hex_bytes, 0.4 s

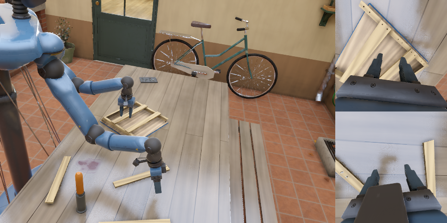R 69 982 894, 20 98 -9, 6 -10 -99, 68. L -148 948 1406, 0 100 1, -99 0 13, 44. Base. Camera 1065, 6 54 84, 99 -12 0

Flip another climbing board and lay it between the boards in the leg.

601BEF84C88E6B178446D800800800800800800879800800800
